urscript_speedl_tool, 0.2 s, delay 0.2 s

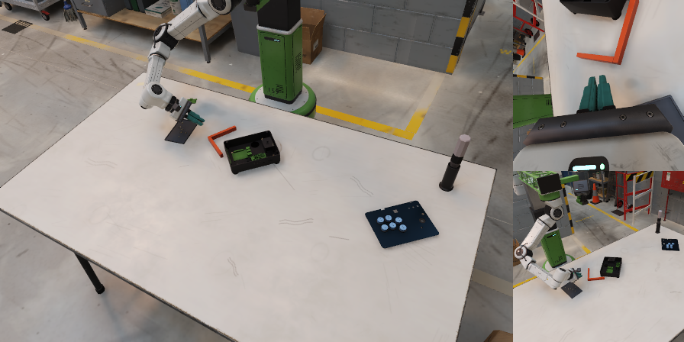R -338 1070 1318, 73 68 -6, -49 46 -74, 6. Base. Camera 1897, -7 73 68, 100 9 0

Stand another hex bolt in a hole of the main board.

speedl(in_tool([0.148, -0.081, 0.090, -0.17, -0.22, 1.21]), a=5)
rq_move(245)
set_base([0.000, 0.000, 0.00])
